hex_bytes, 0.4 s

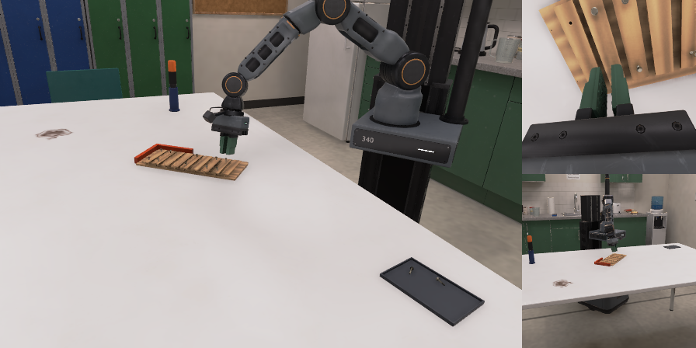R -85 415 1090, -10 97 -24, -92 0 40, 10. Base. Camera 469, 1 41 91, 100 -3 0

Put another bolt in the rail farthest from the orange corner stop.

9D13E18507785D5B5DC6A800800800
